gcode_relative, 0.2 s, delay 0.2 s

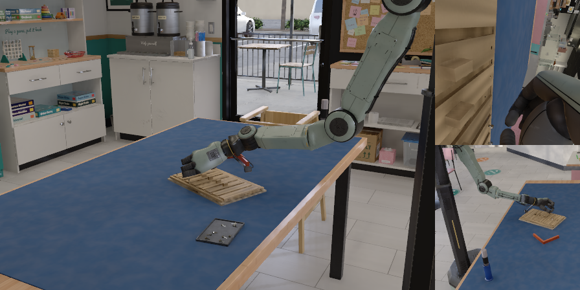R 661 -362 48, 56 -63 -53, 75 66 0, 0, tips 22 43 128, 24 69 131, 8 53 89, -13 49 80. Base. Camera 757 1294 637, -12 -95 -28, -99 12 -1

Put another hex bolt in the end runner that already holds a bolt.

G91 G1 X-3.8 Y19.5 Z-1.4 A2.8 B2.6 C1.0 S0.0
